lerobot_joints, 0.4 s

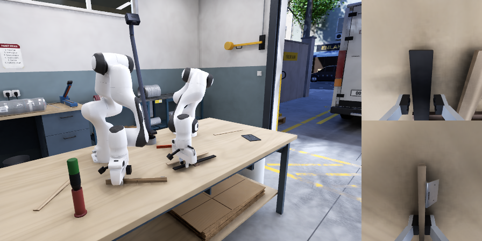R joints 9 22 -11 155 44 6 84, 422 -435 773, 0 0 -100, -78 62 0, 5. L joints 21 46 25 104 -29 37 -34, 513 -92 790, 0 -1 -100, -99 12 0, 35. Camera 1359 -818 1316, -74 63 -23, 65 76 -3
{"right_j1.pos": 9.1, "right_j2.pos": 21.9, "right_j3.pos": -10.9, "right_j4.pos": 154.7, "right_j5.pos": 43.9, "right_j6.pos": 5.6, "right_j7.pos": 83.9, "right_grip.pos": 6, "left_j1.pos": 21.2, "left_j2.pos": 45.7, "left_j3.pos": 24.5, "left_j4.pos": 103.8, "left_j5.pos": -29.2, "left_j6.pos": 36.7, "left_j7.pos": -34.0, "left_grip.pos": 44}

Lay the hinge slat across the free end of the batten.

{"right_j1.pos": 20.6, "right_j2.pos": 8.0, "right_j3.pos": -24.5, "right_j4.pos": 160.1, "right_j5.pos": 33.3, "right_j6.pos": 12.8, "right_j7.pos": 94.8, "right_grip.pos": 0, "left_j1.pos": 17.2, "left_j2.pos": 38.1, "left_j3.pos": 28.6, "left_j4.pos": 108.3, "left_j5.pos": -26.9, "left_j6.pos": 37.3, "left_j7.pos": -30.6, "left_grip.pos": 63}
